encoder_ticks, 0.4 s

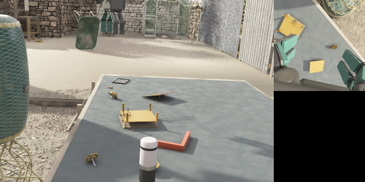R joints 155 15 57 107 -30 -74 33, 537 77 336, 0 0 -100, -49 87 1, 103. Torso joints 430. Camera 634 -1194 428, 1 97 -26, 100 0 5
3812,2224,2697,3264,1705,1211,2426,103,430

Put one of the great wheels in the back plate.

3747,2336,2707,3321,1589,1189,2173,97,430
